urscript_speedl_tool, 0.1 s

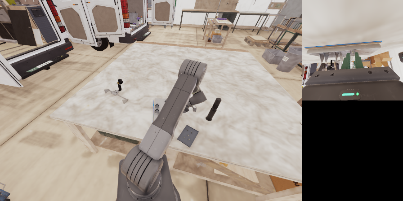R 174 687 623, -79 61 3, -4 0 -100, 14. Base. Camera 736, 0 68 73, 100 0 0

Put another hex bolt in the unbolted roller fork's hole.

speedl(in_tool([-0.009, 0.010, -0.018, 0.07, 0.08, 0.06]), a=5)
rq_move(230)
set_base([0.000, 0.000, 0.00])
